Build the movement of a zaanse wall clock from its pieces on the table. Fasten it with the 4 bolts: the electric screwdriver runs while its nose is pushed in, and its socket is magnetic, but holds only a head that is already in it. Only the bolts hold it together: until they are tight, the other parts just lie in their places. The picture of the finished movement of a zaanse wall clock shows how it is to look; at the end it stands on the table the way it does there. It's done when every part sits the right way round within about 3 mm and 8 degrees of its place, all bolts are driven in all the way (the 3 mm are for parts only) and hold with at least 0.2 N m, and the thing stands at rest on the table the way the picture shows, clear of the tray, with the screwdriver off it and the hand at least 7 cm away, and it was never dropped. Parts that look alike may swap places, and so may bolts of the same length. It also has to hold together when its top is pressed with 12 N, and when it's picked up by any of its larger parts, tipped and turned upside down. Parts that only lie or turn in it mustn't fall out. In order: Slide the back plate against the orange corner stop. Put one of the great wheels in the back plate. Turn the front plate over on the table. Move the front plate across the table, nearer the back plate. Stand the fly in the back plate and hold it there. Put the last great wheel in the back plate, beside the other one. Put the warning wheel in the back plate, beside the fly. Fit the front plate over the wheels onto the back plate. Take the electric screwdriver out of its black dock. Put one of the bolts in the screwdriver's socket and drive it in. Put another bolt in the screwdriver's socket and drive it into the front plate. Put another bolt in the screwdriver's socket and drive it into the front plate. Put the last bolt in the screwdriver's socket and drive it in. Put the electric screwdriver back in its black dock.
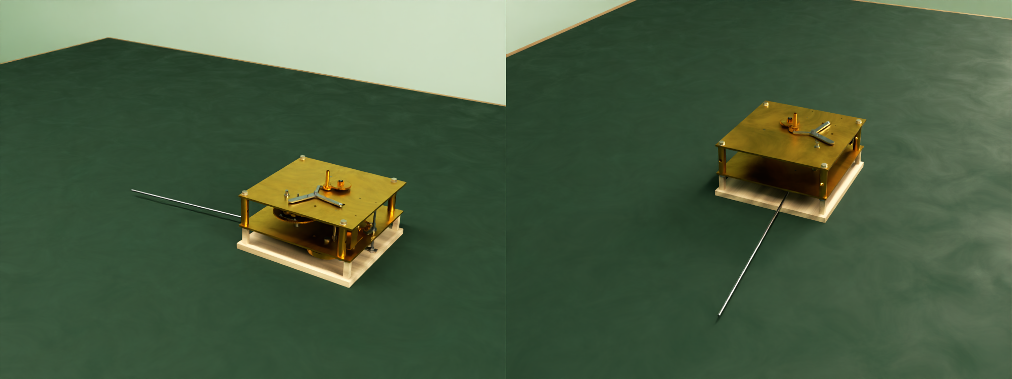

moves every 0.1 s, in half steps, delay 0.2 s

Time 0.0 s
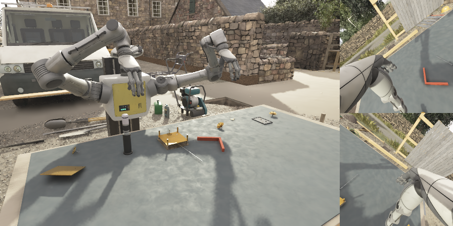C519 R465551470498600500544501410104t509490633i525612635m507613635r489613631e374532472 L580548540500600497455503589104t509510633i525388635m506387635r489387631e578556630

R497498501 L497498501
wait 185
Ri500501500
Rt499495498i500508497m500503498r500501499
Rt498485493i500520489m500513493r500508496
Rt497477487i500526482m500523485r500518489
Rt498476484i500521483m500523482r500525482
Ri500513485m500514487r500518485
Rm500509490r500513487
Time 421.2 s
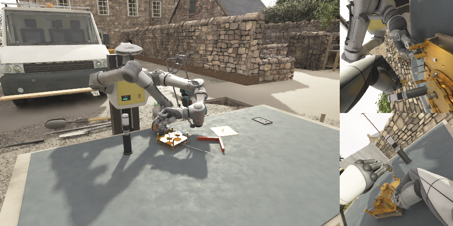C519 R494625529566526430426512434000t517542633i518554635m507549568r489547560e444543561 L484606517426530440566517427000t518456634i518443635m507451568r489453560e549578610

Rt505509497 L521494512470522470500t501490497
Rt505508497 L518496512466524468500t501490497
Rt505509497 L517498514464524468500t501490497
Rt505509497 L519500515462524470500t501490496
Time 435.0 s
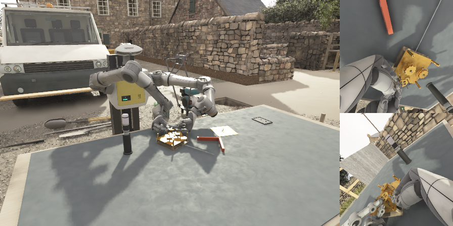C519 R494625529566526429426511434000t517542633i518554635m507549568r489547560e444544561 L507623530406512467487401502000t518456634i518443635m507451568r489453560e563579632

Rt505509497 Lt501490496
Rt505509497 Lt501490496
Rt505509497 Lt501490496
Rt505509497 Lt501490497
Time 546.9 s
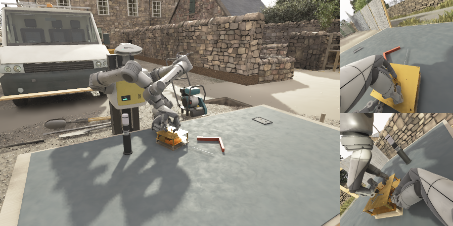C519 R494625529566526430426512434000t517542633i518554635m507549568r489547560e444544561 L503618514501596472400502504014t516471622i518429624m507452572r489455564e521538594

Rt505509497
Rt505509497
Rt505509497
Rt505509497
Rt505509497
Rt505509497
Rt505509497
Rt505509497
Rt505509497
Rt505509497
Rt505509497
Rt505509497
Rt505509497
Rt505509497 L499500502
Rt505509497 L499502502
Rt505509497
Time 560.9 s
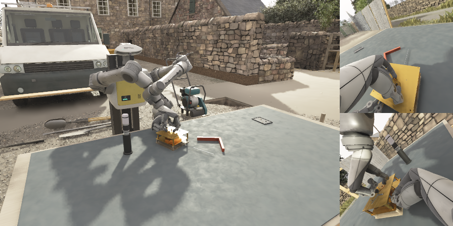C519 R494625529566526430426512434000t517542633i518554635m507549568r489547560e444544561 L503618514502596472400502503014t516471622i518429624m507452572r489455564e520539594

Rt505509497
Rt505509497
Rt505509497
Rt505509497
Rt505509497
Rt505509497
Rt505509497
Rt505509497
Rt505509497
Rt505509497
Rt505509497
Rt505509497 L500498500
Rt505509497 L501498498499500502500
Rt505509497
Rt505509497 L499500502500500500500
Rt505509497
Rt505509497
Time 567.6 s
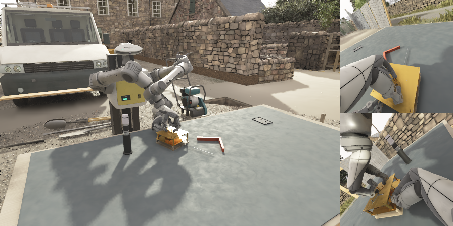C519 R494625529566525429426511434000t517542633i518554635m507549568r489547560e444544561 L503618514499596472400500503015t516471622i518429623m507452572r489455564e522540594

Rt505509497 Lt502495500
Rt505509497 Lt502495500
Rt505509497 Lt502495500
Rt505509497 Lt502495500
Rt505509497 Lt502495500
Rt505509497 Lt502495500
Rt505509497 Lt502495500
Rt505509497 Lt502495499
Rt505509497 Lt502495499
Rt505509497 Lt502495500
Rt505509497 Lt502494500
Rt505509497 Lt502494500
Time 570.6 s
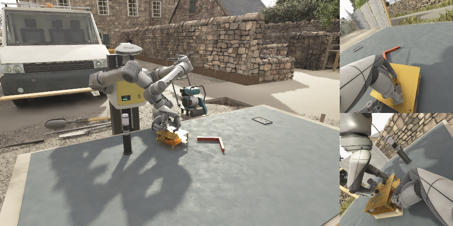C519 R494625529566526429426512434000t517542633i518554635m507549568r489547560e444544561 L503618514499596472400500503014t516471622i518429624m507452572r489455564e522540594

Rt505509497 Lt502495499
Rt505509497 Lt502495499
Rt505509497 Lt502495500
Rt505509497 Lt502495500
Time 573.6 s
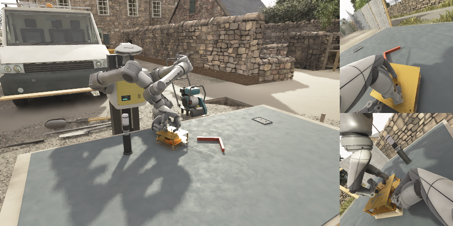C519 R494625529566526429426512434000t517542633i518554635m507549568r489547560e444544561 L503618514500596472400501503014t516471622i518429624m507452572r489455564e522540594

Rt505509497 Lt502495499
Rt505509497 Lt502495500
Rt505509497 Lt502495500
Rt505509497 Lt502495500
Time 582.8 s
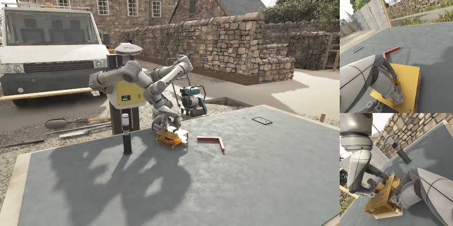C519 R494625529566526430426512434000t517542633i518554635m507549568r489547560e444544561 L503618514500596472400501504014t516471622i518429624m507452572r489455564e522540594

Rt505509497 Lt503494499
Rt505509497 Lt503495499
Rt505509497 Lt503495499
Rt505509497 Lt503495499
Rt505509497 Lt503494499
Rt505509497 Lt503494499
Rt505509497 Lt503494499
Rt505509497 Lt503494499
Rt505509497 Lt503494499
Rt505509497 Lt503494499
Rt505509497 Lt503494499
Rt505509497 Lt503494499
Rt505509497 Lt503494499
Rt505509497 L499502502t503494499
Rt505509497 Lt503494499
Rt505509497 Lt503495499
Rt505509497 Lt503495499
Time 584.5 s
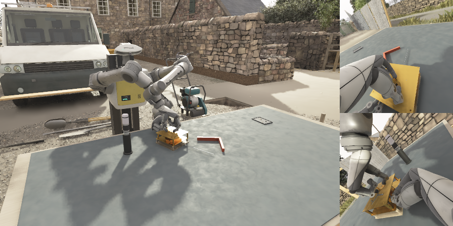C519 R494625529566526429426512434000t517542633i518554635m507549568r489547560e444544561 L503618514500596472400501504014t516471622i518429624m507452572r489455564e522540594

Rt505509497 Lt503495499
Rt505509497 Lt503494499
Rt505509497 Lt502494499
Rt505509497 Lt502494499
Rt505509497 Lt502494499
Rt505509497 Lt502494499
Rt505509497 Lt502494499
Rt505509497 Lt502494499
Rt505509497 Lt502494499
Rt505509497 Lt502494499
Rt505509497 Lt502494499
Rt505509497 Lt502494499
Rt505509497 Lt502494499
Rt505509497 Lt502494499
Rt505509497 Lt502494500
Rt505509497 Lt502494500
Rt505509497 L499504502t502495499
Rt505509497 Lt503495499
Rt505509497 Lt503495499
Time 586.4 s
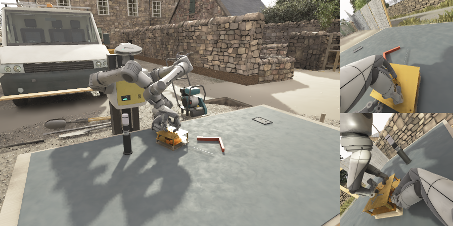C519 R494625529566526429426512434000t517542633i518554635m507549568r489547560e444544561 L503618514500596472400501504014t516471622i518429624m507452572r489455564e522540594

Rt505509497 Lt502494499
Rt505509497 Lt502494499
Rt505509497 Lt502494499
Rt505509497 Lt502494499
Rt505509497 Lt502494500
Rt505509497 Lt502494500
Rt505509497 Lt502494499
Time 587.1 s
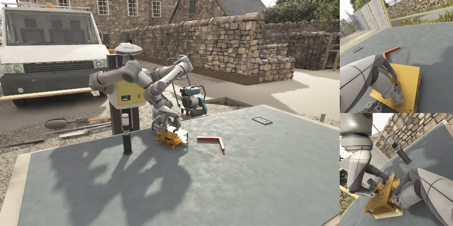C519 R494625529566526429426512434000t517542633i518554635m507549568r489547560e444544561 L503618514500596472400501504015t516471622i518429623m507452572r489455564e522540594

Rt505509497 Lt502495499
Rt505509497 Lt502495499
Rt505509497 Lt502494499
Rt505509497 Lt502494499
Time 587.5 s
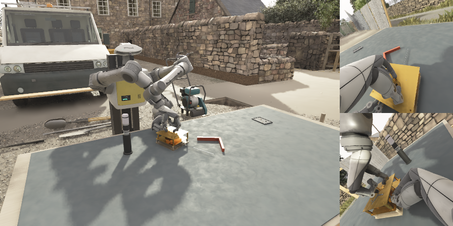C519 R494625529566526429426512434000t517542633i518554635m507549568r489547560e444544561 L503618514500596472400501504015t516471622i518429623m507452572r489455564e522540594

Rt505509497 Lt502494499
Rt505509497 Lt502494499
Rt505509497 Lt502494500
Rt505509497 Lt502494500
Rt505509497 Lt502494500
Rt505509497 Lt502494499
Rt505509497 Lt502494499
Rt505509497 Lt502494499
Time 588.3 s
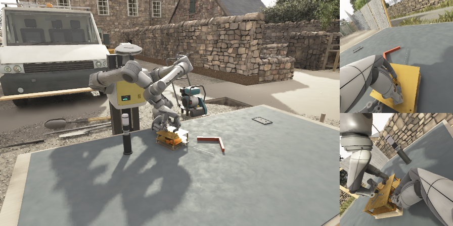C519 R494625529566526429426512434000t517542633i518554635m507549568r489547560e444544561 L503618514500596472400501504015t516471622i518429623m507452572r489455564e522540594

Rt505509497 L499502502t502494499
Rt505509497 L499500502500502500500t502495499
Rt505509497 Lt502495499
Rt505509497 Lt502494499
Rt505509497 L496502502t502494499
Rt505509497 Lt502494499
Rt505509497 Lt502495499
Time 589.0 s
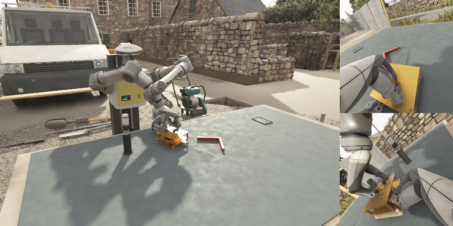C519 R494625529566526430426512434000t517542633i518554635m507549568r489547560e444544561 L503618514500596472400501504015t516471622i518429623m507452572r489455564e522540594

Rt505509497 L499500502t502495500
Rt505509497 Lt502495500
Rt505509497 Lt502495500
Rt505509497 Lt502495499
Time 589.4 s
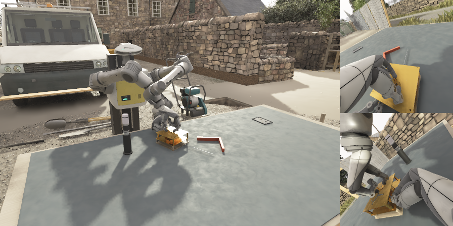C519 R494625529566526429426512434000t517542633i518554635m507549568r489547560e444544561 L503618514500596472400501504014t516471622i518429624m507452572r489455564e522540594

Rt505509497 Lt502495499
Rt505509497 Lt502495499
Rt505509497 Lt502495499
Rt505509497 Lt502495499
Rt505509497 Lt502495499
Rt505509497 Lt502495500
Rt505509497 Lt502495500
Rt505509497 Lt502495500
Rt505509497 L499502502t502495499
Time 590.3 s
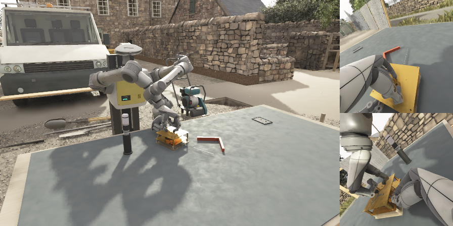C519 R494625529566526430426512434000t517542633i518554635m507549568r489547560e444544561 L503618514500596472400501504014t516471622i518428624m507452572r489455564e522540594

Rt505509497 L499504502t503495499
Rt505509497 L499506502t503495499
Rt505509497 Lt502495499
Rt505509497 Lt502495500
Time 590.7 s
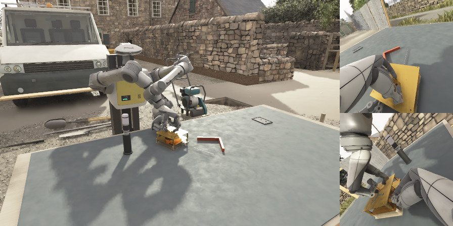C519 R494625529566526429426512434000t517542633i518554635m507549568r489547560e444544561 L503618514500596472400501504014t516471622i518428624m507452572r489455564e522540594

Rt505509497 Lt502495500
Rt505509497 Lt502495500
Rt505509497 Lt502495500
Rt505509497 Lt502495500
Rt505509497 Lt502495500
Rt505509497 L499506502t502495500
Rt505509497 Lt502495500
Rt505509497 Lt502495500
Rt505509497 Lt502495500
Rt505509497 Lt502495500
Rt505509497 Lt502495500e501516496
Rt505509497 Lt502495500
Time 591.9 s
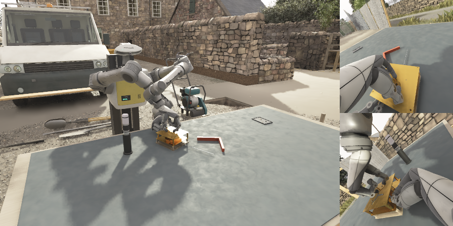C519 R494625529566525429426512434000t517542633i518554635m507549568r489547560e444544561 L503618514500596472400501504014t516471622i518428624m507452572r489455564e522540594

Rt505509497 Lt502495500
Rt505509497 Lt502495500
Rt505509497 Lt502495500
Rt505509497 Lt502495500
Rt505509497 Lt502495500
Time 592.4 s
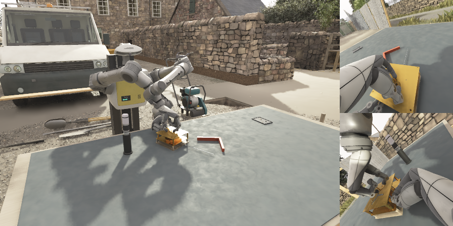C519 R494625529566526429426512434000t517542633i518554635m507549568r489547560e444544561 L503618514500596472400501504014t516471622i518428624m507452572r489455564e522541594

Rt505509497 Lt502495500
Rt505509497 Lt502495500
Rt505509497 Lt502495500
Rt505509497 Lt502495500
Rt505509497 Lt502495500
Rt505509497 Lt502495500
Rt505509497 Lt502495500
Rt505509497 Lt502495500
Rt505509497 Lt502495500
Rt505509497 Lt502495500
Rt505509497 Lt502495500
Rt505509497 Lt502495500
Rt505509497 Lt502495500
Rt505509497 Lt502495500
Rt505509497 Lt502495500
Rt505509497 Lt502495500
Rt505509497 Lt502495500
Rt505509497 Lt502495500
Rt505509497 Lt502495500
Rt505509497 Lt502495500
Rt505509497 L497506501499502497500t502495500
Rt505509497 Lt502495500
Rt505509497 Lt502495500
Rt505509497 L497508501501500498500t502495500
Rt505509497 Lt502495500
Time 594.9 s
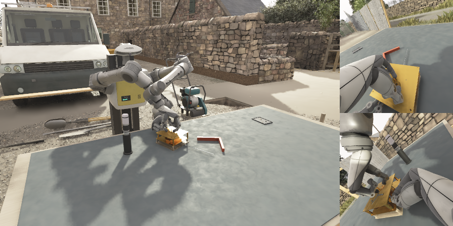C519 R494625529566525429426512434000t517542633i518554635m507549568r489547560e444544561 L503618514500596471400502505014t516471622i518428624m507452572r489455564e522541594

Rt505509497
Rt505509497 Lt500495499
Rt505509497 Lt500495499
Rt505509497 Lt500495499
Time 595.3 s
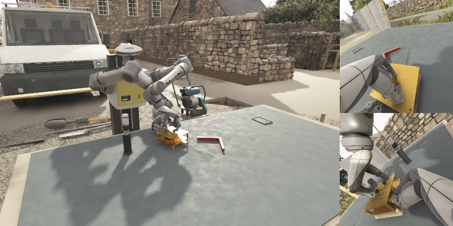C519 R494625529566525429426512434000t517542633i518554635m507549568r489547560e444544561 L503618514501596472400502505014t516470622i518428623m507452572r489455564e522541594

Rt505509497 Lt500495500
Rt505509497 Lt500495500
Rt505509497 Lt500495500
Rt505509497 Lt500495500
Rt505509497 Lt500495500
Rt505509497 Lt500495500
Rt505509497 Lt500495500
Rt505509497 Lt500495500
Rt505509497 Lt500495500
Rt505509497 Lt500495500
Rt505509497 L498506503t500495500
Rt505509497 Lt500495500
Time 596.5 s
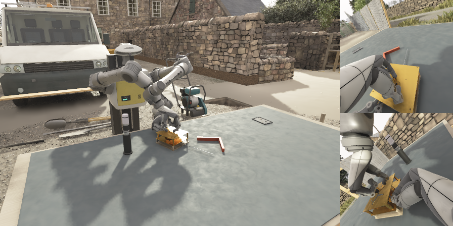C519 R494625529566526429426512434000t517542633i518554635m507549568r489547560e444544561 L503618514501596472400502505014t516470621i518428623m507452572r489455564e522541594

Rt505509497 L497506501
Rt505509497
Rt505509497 L497504501
Rt505509497
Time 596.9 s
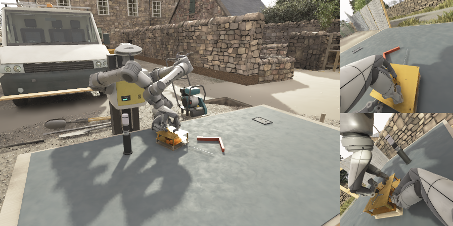C519 R494625529566526429426511434000t517542633i518554635m507549568r489547560e444544561 L503618514501596472400502505014t516470621i518428624m507452572r489455564e522541594

Rt505509497
Rt505509497 L497506501
Rt505509497
Rt505509497
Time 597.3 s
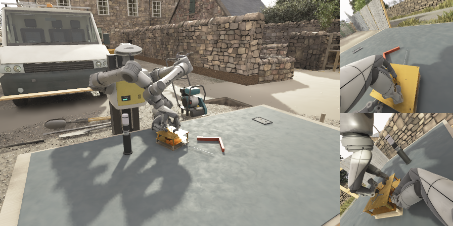C519 R494625529566526429426512434000t517542633i518554635m507549568r489547560e444544561 L503618514501596472400502505014t516470622i518428624m507452572r489455564e522541594

Rt505509497
Rt505509497
Rt505509497
Rt505509497
Rt505509497
Rt505509497
Rt505509497
Rt505509497
Rt505509497
Rt505509497 L497504498
Rt505509497 L497504498499500497500
Rt505509497
Rt505509497 L499504502
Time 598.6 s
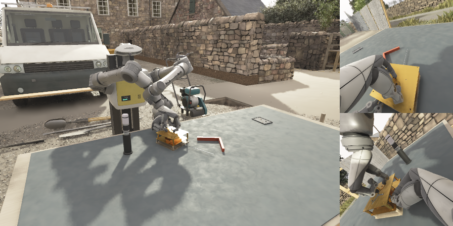C519 R494625529566525429426511434000t517542633i518554635m507549568r489547560e444544561 L503618513501596472400502505014t516470622i518428624m507452572r489455564e522541594

Rt505509497
Rt505509497
Rt505509497
Rt505509497
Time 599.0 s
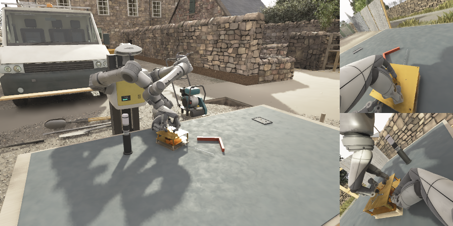C519 R494625529566526429426512434000t517542633i518554635m507549568r489547560e444544561 L503618513501596471400503505014t516470622i518428624m507452572r489455564e521541594

Rt505509497
Rt505509497
Rt505509497
Rt505509497
Rt505509497
Rt505509497
Rt505509497
Rt505509497
Rt505509497
Rt505509497
Rt505509497
Rt505509497
Rt505509497 L502504501
Rt505509497
Rt505509497 L499504502
Rt505509497 L497504501
Rt505509497
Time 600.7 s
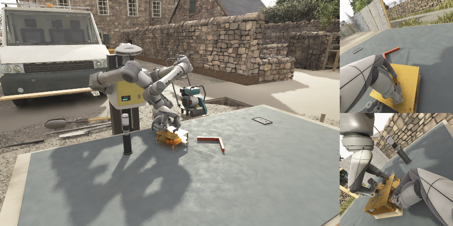C519 R494625529566526429426512434000t517542633i518554635m507549568r489547560e444544561 L503618513501596471400503505014t516470622i518428624m507452572r489455564e522541594

Rt505509497
Rt505509497
Rt505509497
Rt505509497
Rt505509497
Rt505509497
Rt505509497
Rt505509497
Rt505509497
Rt505509497
Rt505509497
Rt505509497
Rt505509497
Rt505509497
Rt505509497
Rt505509497 L497504501
Rt505509497 L496502499
Rt505509497 L497502501
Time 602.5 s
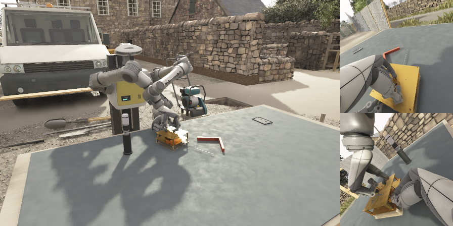C519 R494625529566526429426512434000t517542633i518554635m507549568r489547560e444544561 L503618513501596471400503505014t516470622i518428624m507452572r489455564e521541594

Rt505509497
Rt505509497 L500502500t500495499
Rt505509497 Lt500495499
Rt505509497 Lt500495499
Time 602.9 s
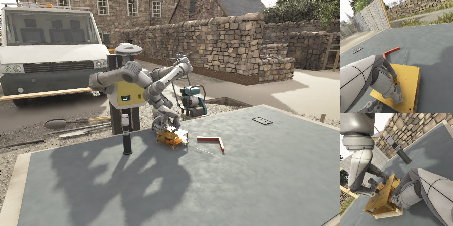C519 R494625529566526429426512434000t517542633i518554635m507549568r489547560e444544561 L503618513501596471400503505014t516470622i518428624m507452572r489455564e521541594

Rt505509497 Lt500495499
Rt505509497
Rt505509497
Rt505509497
Rt505509497
Rt505509497
Rt505509497
Rt505509497
Rt505509497
Rt505509497
Rt505509497
Rt505509497
Rt505509497
Rt505509497
Rt505509497 L501502498
Rt505509497
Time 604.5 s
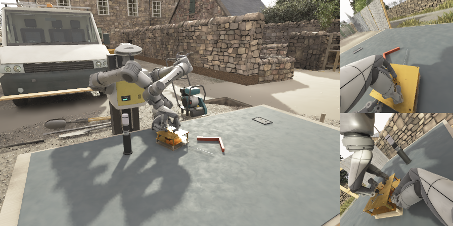C519 R494625529566526429426512434000t517542633i518554635m507549568r489547560e444544561 L503618513501596471400503505014t516470621i518428624m507452572r489455564e521541594

Rt505509497 L498502499
Rt505509497 L497502501t500495500
Rt505509497
Rt505509497
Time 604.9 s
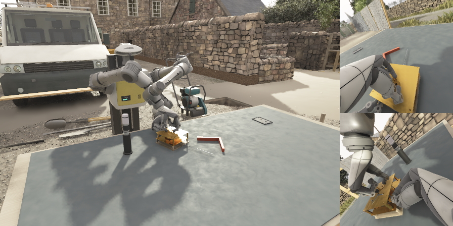C519 R494625529566526429426511434000t517542633i518554635m507549568r489547560e444544561 L503618513501596471400503505014t516471621i518429624m507452572r489455564e521541594

Rt505509497
Rt505509497
Rt505509497
Rt505509497
Rt505509497
Rt505509497
Rt505509497
Rt505509497
Rt505509497
Rt505509497
Rt505509497
Rt505509497
Rt505509497
Rt505509497
Rt505509497 L498502503
Rt505509497 L496502502500498500500
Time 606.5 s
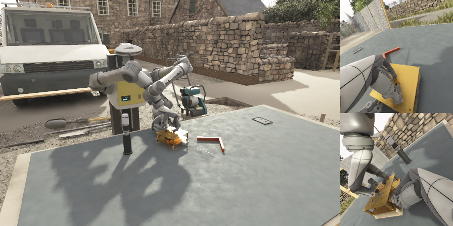C519 R494625529566526429426511434000t517542633i518554635m507549568r489547560e444544561 L503618513501596471400503505014t516470622i518429624m507452572r489455564e521541594

Rt505509497 L497502501
Rt505509497
Rt505509497
Rt505509497
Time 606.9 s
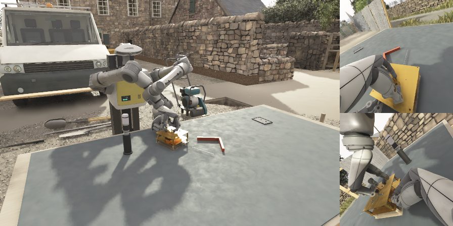C519 R494625529566526429426511434000t517542633i518554635m507549568r489547560e444544561 L503618513501596471400503504014t516470622i518428624m507452572r489455564e521541594

Rt505509497
Rt505509497
Rt505509497
Rt505509497
Rt505509497
Rt505509497
Rt505509497
Rt505509497
Rt505509497
Rt505509497
Rt505509497
Rt505509497
Rt505509497
Rt505509497
Rt505509497 L497504501
Rt505509497
Rt505509497
Rt505509497
Rt505509497
Rt505509497
Rt505509497
Rt505509497
Rt505509497
Rt505509497
Rt505509497 L497506501
Rt505509497
Rt505509497
Rt505509497
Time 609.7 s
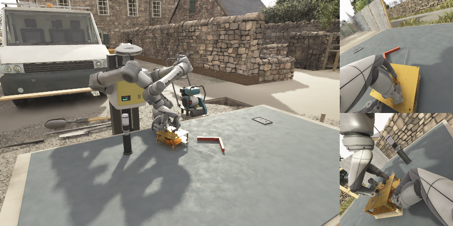C519 R494625529566526429426512434000t517542633i518554635m507549568r489547560e444544561 L503618513501596471400503504014t516470622i518428624m507452572r489455564e521541594

Rt505509497
Rt505509497 L497506501501500498500
Rt505509497
Rt505509497
Rt505509497
Rt505509497
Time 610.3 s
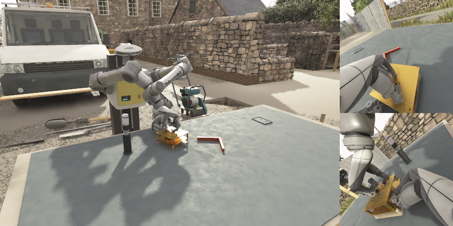C519 R494625529566526429426512434000t517542633i518554635m507549568r489547560e444544561 L503618513502596472400503504014t516470621i518428624m507452572r489455564e521541594

Rt505509497
Rt505509497
Rt505509497
Rt505509497
Rt505509497
Rt505509497
Rt505509497
Rt505509497
Rt505509497
Rt505509497
Rt505509497
Rt505509497
Rt505509497
Rt505509497
Rt505509497
Rt505509497
Rt505509497
Rt505509497
Rt505509497
Rt505509497
Rt505509497
Rt505509497
Rt505509497
Rt505509497
Rt505509497
Rt505509497
Rt505509497
Rt505509497
Rt505509497
Rt505509497
Rt505509497
Rt505509497
Rt505509497
Rt505509497
Rt505509497
Rt505509497
Rt505509497
Rt505509497
Rt505509497
Rt505509497
Rt505509497
Rt505509497
Rt505509497
Rt505509497
Rt505509497
Rt505509497
Rt505509497
Rt505509497
Rt505509497
Rt505509497
Rt505509497
Rt505509497
Rt505509497
Rt505509497
Rt505509497
Rt505509497
Rt505509497
Rt505509497
Rt505509497
Rt505509497
Rt505509497
Rt505509497
Rt505509497
Rt505509497
Rt505509497
Rt505509497
Rt505509497
Rt505509497
Rt505509497
Rt505509497
Rt505509497
Rt505509497
Rt505509497
Rt505509497
Rt505509497
Rt505509497
Rt505509497
Rt505509497
Rt505509497
Rt505509497
Rt505509497
Rt505509497
Rt505508497
Rt505508497
Rt505509497
Rt505509498
Rt505509498
Rt505509498
Rt505509497
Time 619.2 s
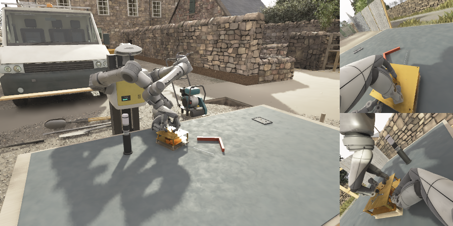C519 R494625529566526429426511434000t517542634i518554635m507549568r489547560e444544561 L503618513502596472400503504014t516470621i518428624m507452572r489455564e521541594

Rt505509497
Rt505509497
Rt505508497
Rt505508497
Rt505508497
Rt505509497
Rt505509497
Rt505509497
Rt505509497
Rt505509497
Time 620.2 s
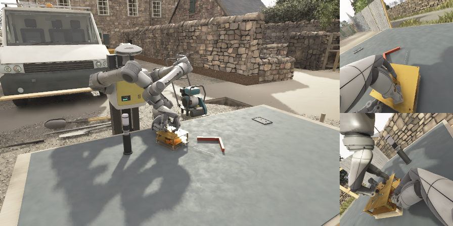C519 R494625529566526429426512434000t517542633i518554635m507549568r489547560e444544561 L503618513502596472400503504014t516470621i518428624m507452572r489455564e521541594

Rt505508497
Rt505508497
Rt505508498
Rt505509498
Rt505509498
Rt505509497
Rt505509497
Rt505509497
Rt505508497
Rt505508497
Rt505508497
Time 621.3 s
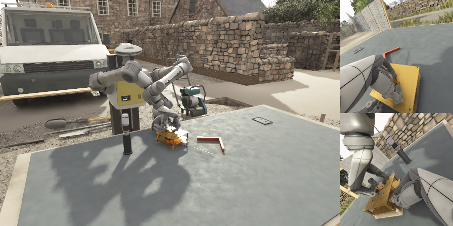C519 R494625529566526429426512434000t517542634i518554635m507549568r489547560e444544561 L503618513502596472400503504014t516470621i518428624m507452572r489455564e521541594

Rt505509497
Rt505509497
Rt505509497
Rt505509497
Rt505509497
Rt505509497
Rt505509497
Rt505509498
Rt505509498
Rt505509497
Rt505509497
Rt505508497
Rt505508497
Rt505508497
Rt505509497
